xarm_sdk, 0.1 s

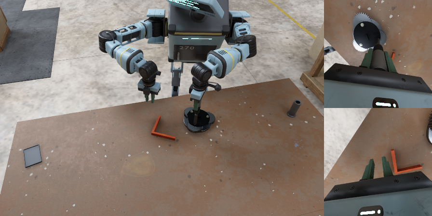R 504 -258 114, 0 0 -100, 31 95 0, 23. L 603 -11 182, 1 0 -100, 92 -38 1, 31. Base. Camera 1470 -141 1078, -68 -4 -73, -4 100 -1
right.set_servo_cartesian([504.0, -257.7, 113.8, 180.0, -0.2, 162.1])
right.set_gripper_position(174)
left.set_servo_cartesian([603.0, -10.8, 181.9, 179.5, -0.4, 67.6])
left.set_gripper_position(237)
base.move(0.0, 0.0, 0.0)

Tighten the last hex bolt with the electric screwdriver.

right.set_servo_cartesian([504.1, -257.8, 113.8, 180.0, -0.2, 162.1])
left.set_servo_cartesian([603.5, -10.6, 176.3, 179.4, -0.2, 67.6])
left.set_gripper_position(146)
base.move(-0.1, 0.0, 0.0)
